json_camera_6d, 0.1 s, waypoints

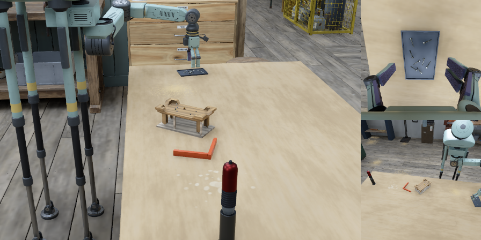R 63 -299 2398, 0 91 40, 25 39 -89, 111. Base. Camera 760, 0 -91 -41
{"arm": {"position": [0.063, -0.299, 2.398], "rotation": [0.968, -0.103, 0.228, 0.250, 0.392, -0.885], "gripper": 0.111}, "base": [0.000, 0.000, 0.000]}

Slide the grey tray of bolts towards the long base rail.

{"arm": {"position": [0.063, -0.289, 2.405], "rotation": [0.969, -0.105, 0.224, 0.247, 0.398, -0.883], "gripper": 0.108}, "base": [0.001, -0.001, 0.000]}
